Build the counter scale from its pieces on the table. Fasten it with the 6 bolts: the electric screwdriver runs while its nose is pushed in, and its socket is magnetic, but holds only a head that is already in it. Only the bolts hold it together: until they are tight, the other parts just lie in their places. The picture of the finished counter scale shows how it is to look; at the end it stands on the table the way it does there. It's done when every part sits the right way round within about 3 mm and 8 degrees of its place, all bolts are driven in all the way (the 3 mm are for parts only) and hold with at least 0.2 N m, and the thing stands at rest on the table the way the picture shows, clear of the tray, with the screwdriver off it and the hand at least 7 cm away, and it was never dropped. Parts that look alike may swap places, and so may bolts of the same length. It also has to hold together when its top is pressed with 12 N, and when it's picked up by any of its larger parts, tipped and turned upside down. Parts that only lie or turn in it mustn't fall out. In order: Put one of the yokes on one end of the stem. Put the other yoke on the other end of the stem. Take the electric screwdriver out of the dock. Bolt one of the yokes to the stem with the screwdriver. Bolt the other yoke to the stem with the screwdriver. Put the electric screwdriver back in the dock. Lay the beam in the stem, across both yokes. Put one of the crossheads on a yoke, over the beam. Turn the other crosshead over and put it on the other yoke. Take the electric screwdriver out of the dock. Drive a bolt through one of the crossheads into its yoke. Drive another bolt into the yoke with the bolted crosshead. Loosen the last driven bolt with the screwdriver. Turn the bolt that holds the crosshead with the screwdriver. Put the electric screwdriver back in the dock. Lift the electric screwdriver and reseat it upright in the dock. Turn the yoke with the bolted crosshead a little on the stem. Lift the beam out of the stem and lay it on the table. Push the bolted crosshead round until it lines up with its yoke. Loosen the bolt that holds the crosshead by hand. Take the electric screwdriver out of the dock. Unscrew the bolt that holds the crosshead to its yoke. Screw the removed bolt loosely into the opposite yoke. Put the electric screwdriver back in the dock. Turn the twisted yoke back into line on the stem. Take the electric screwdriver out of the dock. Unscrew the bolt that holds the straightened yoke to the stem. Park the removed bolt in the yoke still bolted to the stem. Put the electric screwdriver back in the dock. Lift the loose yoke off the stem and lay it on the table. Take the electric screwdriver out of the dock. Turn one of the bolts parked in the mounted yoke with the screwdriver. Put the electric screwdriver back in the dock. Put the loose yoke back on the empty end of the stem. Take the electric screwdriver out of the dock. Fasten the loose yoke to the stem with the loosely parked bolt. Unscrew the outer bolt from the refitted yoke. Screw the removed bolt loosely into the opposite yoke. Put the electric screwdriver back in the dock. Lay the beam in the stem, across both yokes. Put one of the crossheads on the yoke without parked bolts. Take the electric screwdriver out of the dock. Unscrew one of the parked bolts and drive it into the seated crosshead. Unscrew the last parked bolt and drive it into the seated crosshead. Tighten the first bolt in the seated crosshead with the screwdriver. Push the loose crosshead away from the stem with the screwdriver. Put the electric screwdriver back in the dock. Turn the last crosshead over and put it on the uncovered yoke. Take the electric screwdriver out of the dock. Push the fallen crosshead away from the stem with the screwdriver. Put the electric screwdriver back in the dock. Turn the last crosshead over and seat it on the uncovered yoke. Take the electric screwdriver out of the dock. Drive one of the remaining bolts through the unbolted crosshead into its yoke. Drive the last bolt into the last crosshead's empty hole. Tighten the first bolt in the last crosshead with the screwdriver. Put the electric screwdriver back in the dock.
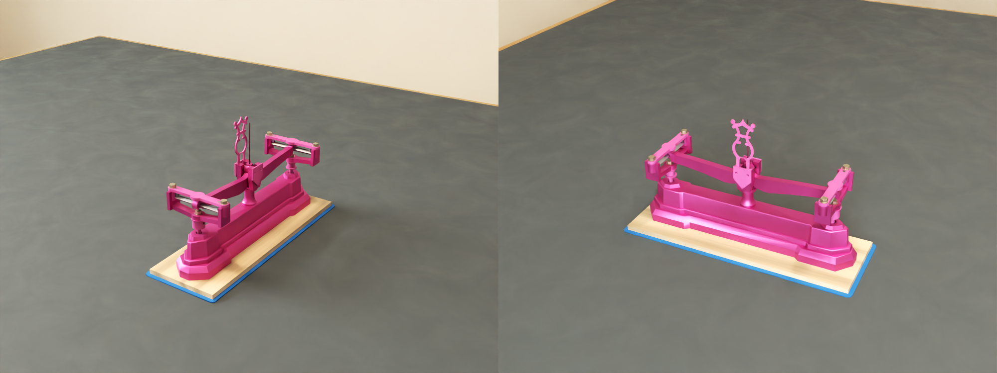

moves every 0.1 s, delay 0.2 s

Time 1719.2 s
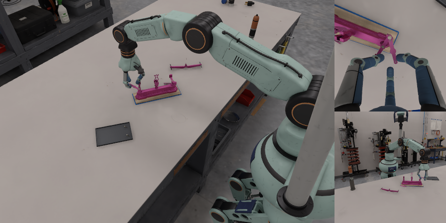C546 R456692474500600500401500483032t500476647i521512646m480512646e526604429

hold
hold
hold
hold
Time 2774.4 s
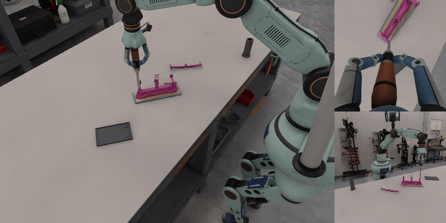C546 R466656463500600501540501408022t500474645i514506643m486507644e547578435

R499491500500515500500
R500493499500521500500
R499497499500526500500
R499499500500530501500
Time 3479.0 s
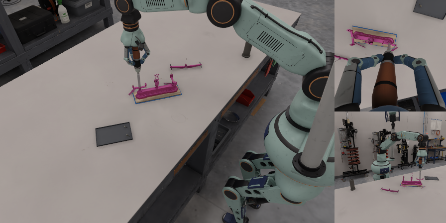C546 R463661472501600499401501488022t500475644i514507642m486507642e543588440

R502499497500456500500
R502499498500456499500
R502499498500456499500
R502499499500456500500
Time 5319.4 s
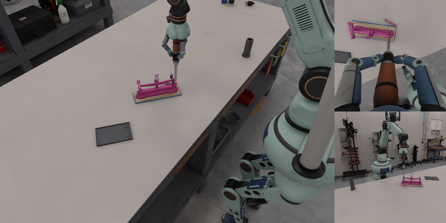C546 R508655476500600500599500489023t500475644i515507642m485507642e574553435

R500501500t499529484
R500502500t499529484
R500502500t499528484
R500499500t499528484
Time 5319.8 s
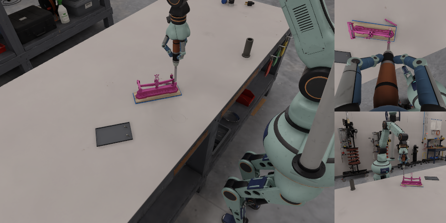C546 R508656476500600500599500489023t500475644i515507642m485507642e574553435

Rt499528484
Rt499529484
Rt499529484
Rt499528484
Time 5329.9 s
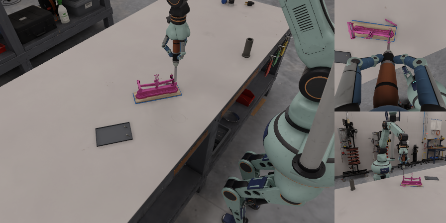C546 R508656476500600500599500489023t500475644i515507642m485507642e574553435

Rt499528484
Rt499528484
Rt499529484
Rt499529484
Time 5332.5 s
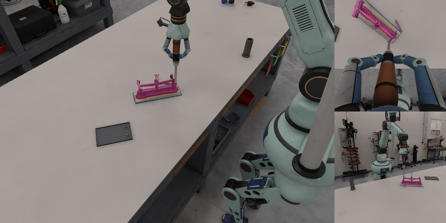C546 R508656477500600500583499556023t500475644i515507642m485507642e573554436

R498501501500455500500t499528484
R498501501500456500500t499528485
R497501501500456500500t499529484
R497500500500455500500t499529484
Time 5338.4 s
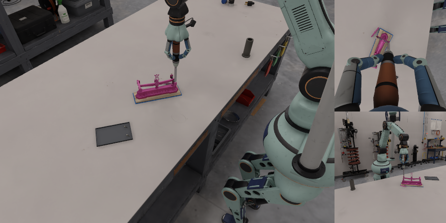C546 R507656475501600499523499403023t500475644i515507642m485507642e573554435

R500494499t499528484
R500490500t499528484
R500488500t499529484
R500488500t499529484
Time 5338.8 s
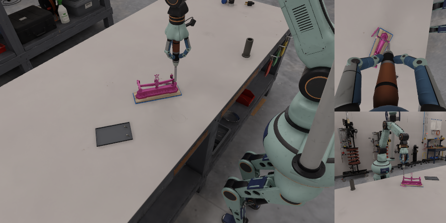C546 R507654474501600500523499403023t500475644i515507642m485507642e574553435

R500489500t499529484
R500490500t499529484
R499492500t499529484
Rt499528484
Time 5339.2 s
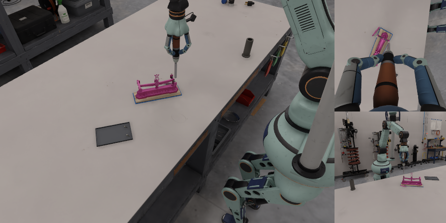C546 R507650474501600499523499403023t500475644i515507642m485507642e575552434

R500498500t499528484
Rt499529484
Rt499529484
Rt499529484
Rt499528484
Rt499528484
Rt499529484
Rt499529483
Rt499529484
Rt499528484
Rt499528484
Rt499529484i485486489
Rt499529483
Rt499529484
Rt499529484
Rt499529484
Rt499529483
Rt499529483
Rt499529484
Rt499528484
Rt499528484
Rt499529483
Rt499529483
Rt499529483
Rt499528484
Rt499528484
Rt499529483
Rt499529483
Rt499529484
Rt499528484
Rt499528484
Rt499529483
Rt499529483
R500499500500503500500t499529484
R500500500500507500500t499528484i485486488
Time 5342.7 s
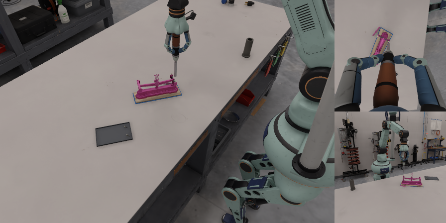C546 R506649474501600499523499403023t500475644i515507642m485507642e575552434

R499500499500513500500t499528484
R499500499500519500500t499529483
R499500500500525500500t499529483
R499500500500530500500t499529484
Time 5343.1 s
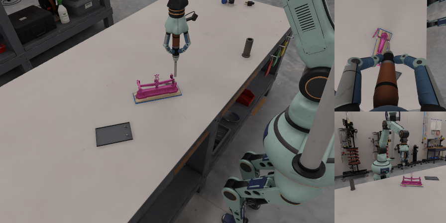C546 R506649474501600499504499400023t500475644i515507642m485507642e575552434

R499500500500533500500t499528484
R499501500501533500500t499528484
R499501500501532500500t499529483
R499500500500533500500t499529483
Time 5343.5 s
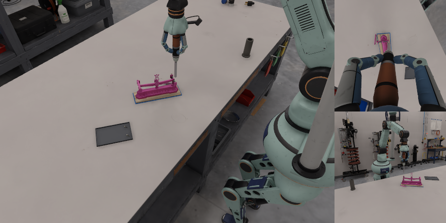C546 R506650474500600500457500410023t500475644i515507642m485507642e574552434

R499500501500533500500t499529484
R499500501500532500500t499528484
R499501501500533500500t499528484
R499501501500533500500t499529483
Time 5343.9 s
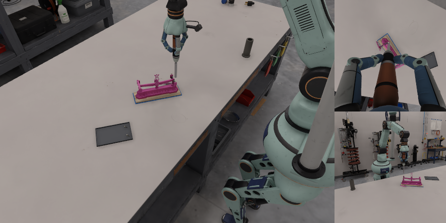C546 R505650475500600500419500441023t500475644i515507642m485507642e574553434

R499501502500533501500t499529483
R500500502500533501500t499529484
R500500501500533500500t499529484
R500500501500532500500t499529484
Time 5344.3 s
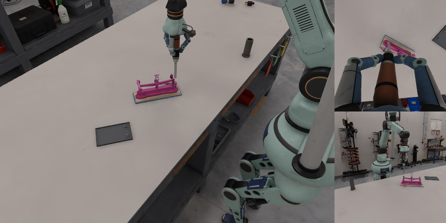C546 R505651475500600500401500489023t500475644i515507642m485507642e574553435

R500501501500533500500t499529484
R501501502500533500500t499529484
R501500502500532500500t499529484
R501500501500532500500t499529484
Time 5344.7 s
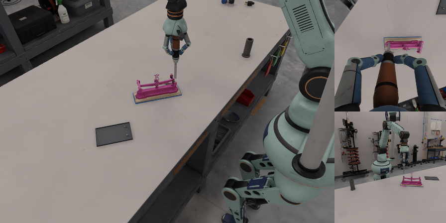C546 R505651476500600500405500532023t500475644i515507642m485507642e573553435

R501500501500533500500t499529484
R501500501500533501500t499529484
R501501501500533501500t499529484
R502501501500533500500t499529484i485487488
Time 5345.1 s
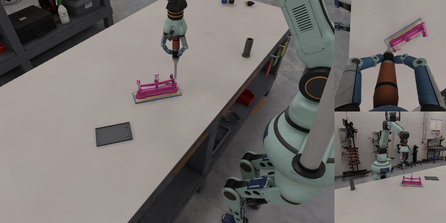C546 R505652476500600500438499578023t500475644i515507642m485507642e573553435

R502501501500533500500t499529484
R502501501500532500500t499529483
R502500500500533500500t499529483
R502500500500533500500t499529483
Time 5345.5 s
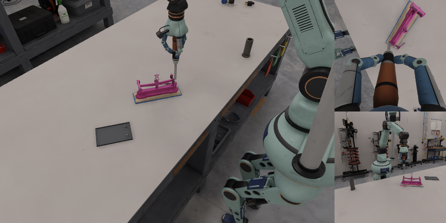C546 R506653477500600501483499599023t500475644i515507642m485507642e573553435

R502500500500532500500t499529483
R502501500500533500500t499529483
R502501499500533501500t499529483
R502501499500533501500t499529483
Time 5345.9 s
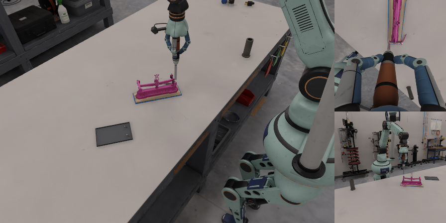C546 R507653477500600501527499596023t500475644i515507642m485507642e574553435

R502500499500533500500t499529484
R501500500500532500500t499529484
R501500499500533500500t499529483i485486488
R501501499500533500500t499529483
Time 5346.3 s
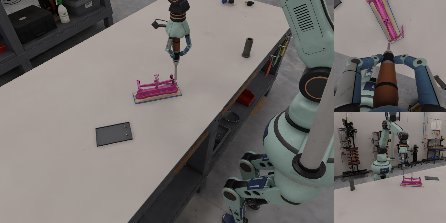C546 R507654477500600501575499567023t500475644i515507642m485507642e574553435

R501501499500532500500t499529483
R501501498500532500500t499529484
R501500498500531500500t499529484
R501500498500527500500t499529484
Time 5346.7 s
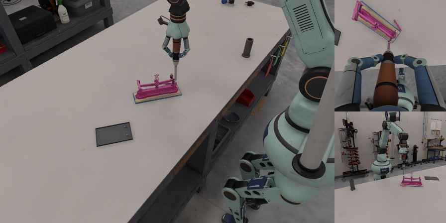C546 R508655476501600501597499522023t500475644i515507642m485507642e574553435

R500500499500519501500t499529483
R500500499500513501500t499529483m520479483
R500499500500507500500t499529484
R500499500t499529484
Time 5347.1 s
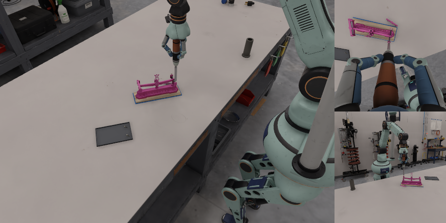C546 R508655476500600501600500491023t500475644i515507642m485507643e574553435

Rt499529484
R500499500500500500500t499529484
R500499500t499529484
Rt499529484
Rt499529484
Rt499529484
Rt499529484
Rt499529484
Rt499529484
Rt499529484
Rt499529484
Rt499529484
Rt499529484
Rt499529484
Rt499529484
Rt499529484
Rt499529484
Rt499529484
Rt499529484
Rt499529484
Rt499529484
Rt499529483
Rt499529483
Rt499529484
Rt499529484
Rt499529484
Rt499529483
Rt499529483
Rt499529484
Rt499529484
Rt499529484
Rt499529483
Rt499529483
Rt499529484
Rt499529484
Rt499529484
Rt499529483
Rt499529483
Rt499529483
Rt499529484
Rt499529484
R500500501t499529483
R500501501t499529483m520480482
R500502500t499529483
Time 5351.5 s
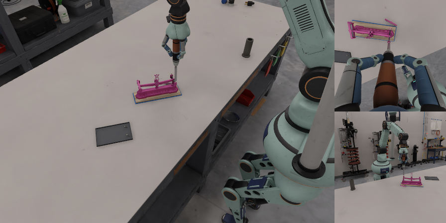C546 R508655476501600501599499489023t500475644i515507642m485507643e574553435

R500503500t499529483
R500503500t499529483
R500499500t499528485
Rt499527485
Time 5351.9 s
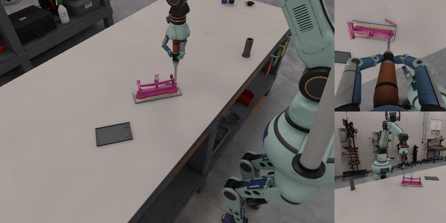C546 R508656476500600501599500489023t500475644i515507642m485507642e574553435

Rt499528484
Rt499529483
Rt499529484
Rt499528484
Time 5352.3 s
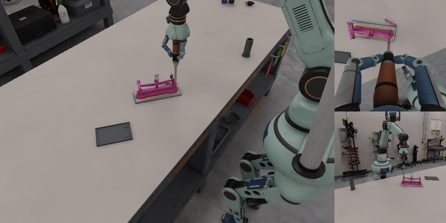C546 R508656476501600501599499489023t500475644i515507642m485507643e574553435

Rt499528484
Rt499528484
Rt499529484
Rt499529484
Rt499528484
Rt499528484
Rt499528484
Rt499529484
Rt499529484
Rt499528484
Rt499528484
Rt499528484
Rt499529484
Rt499529484
Rt499528484
Rt499528484
Rt499528484
Rt499529484
Rt499529484
Rt499528484
Rt499528484
R500498500t499528484
R500497500t499529484
Rt499529484
Rt499528484
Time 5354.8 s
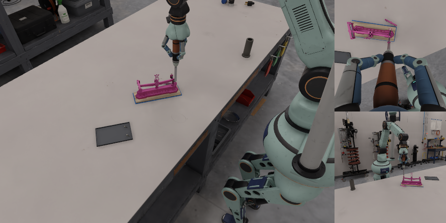C546 R508656476501600501599499489023t500475644i515507642m485507643e574553435

R500500499t499528484
R500501499t499528484
R500502500t499529484
R500502500t499529484
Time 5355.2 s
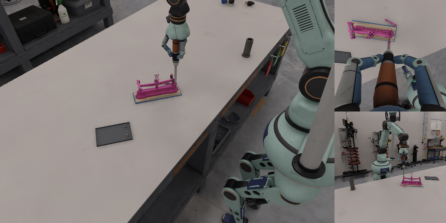C546 R508656476501600501599499489023t500475644i515507642m485507643e574553435

R500499500t499528484
Rt499528484
Rt499528484
Rt499528484
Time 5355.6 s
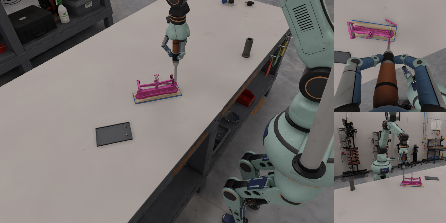C546 R508656476501600501599499489023t500475644i515507642m485507643e574553435

Rt499528484
Rt499528484
Rt499528484
Rt499528484
Rt499528484
Rt499528484
Rt499528484
Rt499528484
Rt499528484
Rt499528484
Rt499528484
Rt499528484
Rt499528484
Rt499528484
Rt499528484
Rt499528484
Rt499528484
Rt499528484
Rt499528484
Rt499528484
Rt499528484
R500499500t499528484
R500498500t499528484
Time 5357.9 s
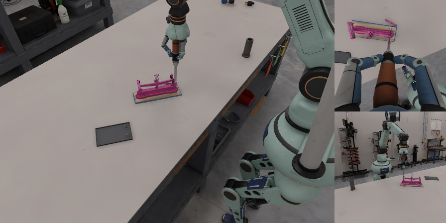C546 R508656476501600501599499489023t500475644i515507642m485507643e574553435

R500497500t499529484
Rt499529484
R500499499t499528484
R500500499t499528484
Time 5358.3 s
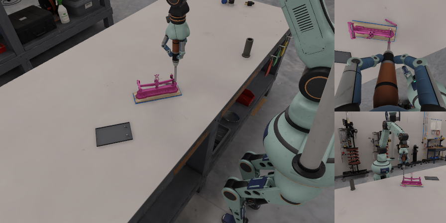C546 R507655476501600501599499489023t500475644i515507642m485507643e574553435

R501501500t499528484
R501502500t499528484
R500502500t499528484
R500499500t499528485
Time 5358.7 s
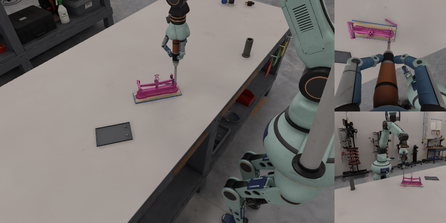C546 R508656476501600501599500489023t500475644i515507642m485507643e574553435

Rt499528484
Rt499529484
Rt499528484
Rt499528484
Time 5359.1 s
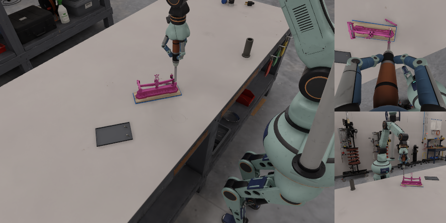C546 R508656476501600501599499489023t500475644i515507642m485507643e574553435

Rt499528484
Rt499528484
Rt499528484
Rt499528484
Rt499528484
Rt499528484m521480482
Rt499528484
Rt499528484
Rt499529484
Rt499529484
Rt499528484
Rt499528484
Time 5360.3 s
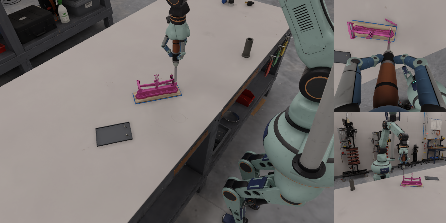C546 R508656476501600501599499489023t500475644i515507642m485507643e574553435

Rt499529484
Rt499529484i484487488m520479482
Rt499528484
Rt499528484
Rt499529484
Rt499529484
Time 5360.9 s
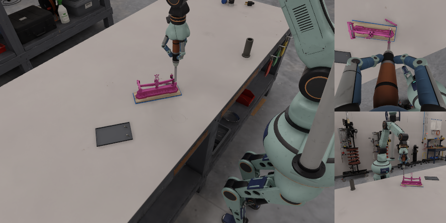C546 R508656476501600501599499489023t500475644i515507642m485507643e574553435

Rt499528484
Rt499528484
Rt499529484
R500498500t499529484
Rt499528484
R500498500t499528484
R500498500t499529484
R500499500t499529484
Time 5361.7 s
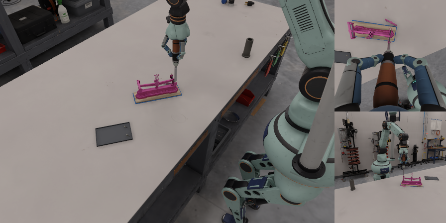C546 R508656476501600501599499489023t500475644i515507642m485507643e574553435

R501501500t499528484
R501502500t499528484
R500502500t499529484
R499503500t499529484
